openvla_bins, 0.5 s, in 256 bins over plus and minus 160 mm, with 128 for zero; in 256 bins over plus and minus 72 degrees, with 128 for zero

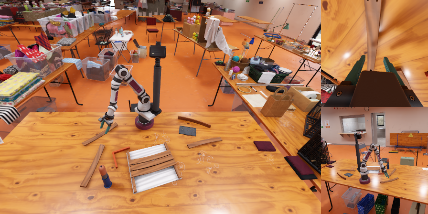R -459 185 1202, -45 75 49, 70 64 -32, 56. Camera 979, 5 -78 -62

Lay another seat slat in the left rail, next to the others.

134 115 142 117 161 114 178
